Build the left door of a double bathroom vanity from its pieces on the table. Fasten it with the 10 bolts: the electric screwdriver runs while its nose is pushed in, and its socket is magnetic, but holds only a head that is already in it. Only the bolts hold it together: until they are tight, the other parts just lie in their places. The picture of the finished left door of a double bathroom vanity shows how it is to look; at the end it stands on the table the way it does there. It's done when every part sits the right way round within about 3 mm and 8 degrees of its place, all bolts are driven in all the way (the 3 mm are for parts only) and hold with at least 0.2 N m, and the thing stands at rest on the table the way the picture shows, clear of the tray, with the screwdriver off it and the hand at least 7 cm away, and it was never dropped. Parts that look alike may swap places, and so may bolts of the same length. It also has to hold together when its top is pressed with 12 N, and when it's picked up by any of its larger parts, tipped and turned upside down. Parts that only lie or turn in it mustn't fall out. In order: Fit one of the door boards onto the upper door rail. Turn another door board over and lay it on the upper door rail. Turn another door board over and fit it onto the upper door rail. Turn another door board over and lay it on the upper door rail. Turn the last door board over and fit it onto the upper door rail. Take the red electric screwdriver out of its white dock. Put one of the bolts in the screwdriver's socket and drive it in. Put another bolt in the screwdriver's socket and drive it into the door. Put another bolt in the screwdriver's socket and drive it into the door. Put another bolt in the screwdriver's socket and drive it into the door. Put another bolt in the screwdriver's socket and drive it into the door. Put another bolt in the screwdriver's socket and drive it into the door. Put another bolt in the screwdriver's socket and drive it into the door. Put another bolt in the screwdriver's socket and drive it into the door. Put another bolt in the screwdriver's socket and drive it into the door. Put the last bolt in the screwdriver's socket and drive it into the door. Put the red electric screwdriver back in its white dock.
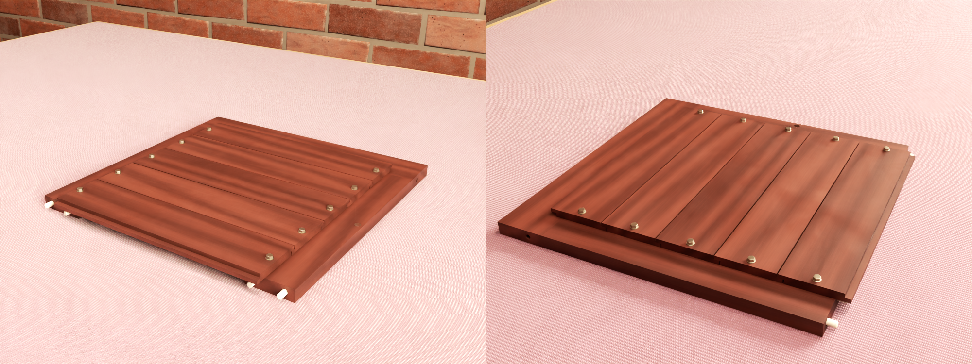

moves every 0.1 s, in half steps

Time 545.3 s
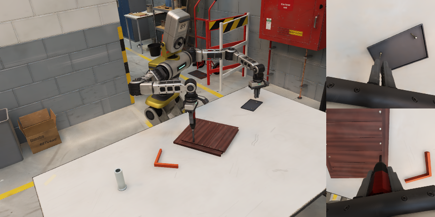C529 R520702573499600500465500406032e449649586 L643733680499600503402500482006e611669743

R500510497
hold
hold
R500510500499500499500
Re496514499
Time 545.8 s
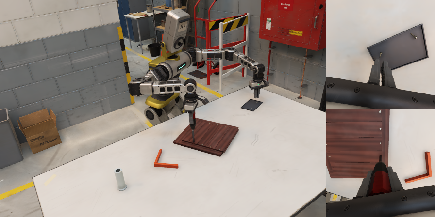C529 R520702573500600500465500406032e449649586 L643733680499600503402500482006e611669743

hold
hold
hold
R500510500
hold
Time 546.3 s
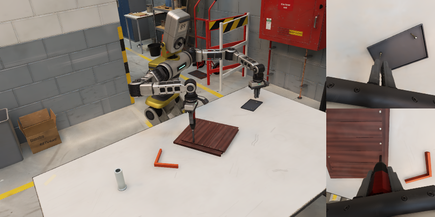C529 R520702573500600500465500406032e449650586 L643733680499600503402500482006e611670743

hold
hold
R499510499
hold
hold
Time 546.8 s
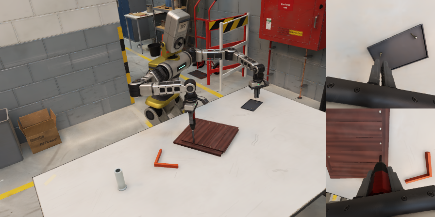C529 R519702573500600500465500406032e449650586 L643733680499600503402500482006e611670743

hold
hold
hold
hold
hold
